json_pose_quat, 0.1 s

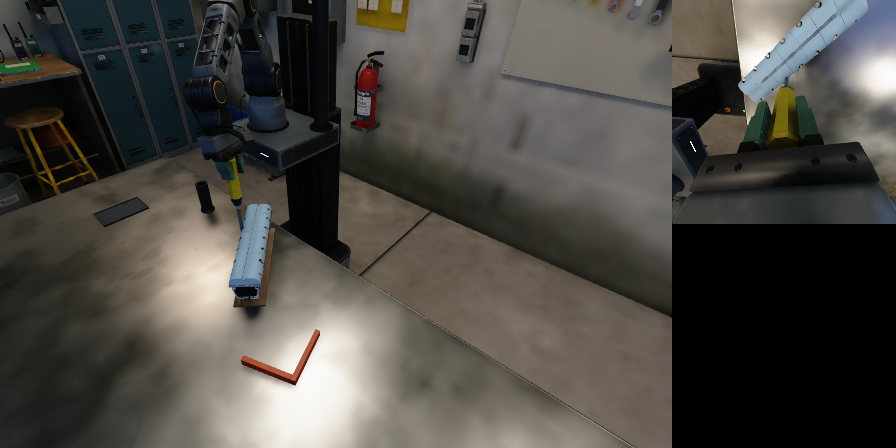R 434 328 1043, -4 19 -98, 97 26 1, 30. Base. Camera 835 1017 1476, -60 -51 -62, -66 75 2
{"arm": {"position": [0.434, 0.328, 1.043], "rotation": [0.076, -0.606, -0.789, -0.065], "gripper": 0.030}, "base": [0.000, 0.000, 0.000]}

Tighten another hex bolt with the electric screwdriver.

{"arm": {"position": [0.436, 0.331, 1.059], "rotation": [0.079, -0.606, -0.789, -0.065], "gripper": 0.015}}
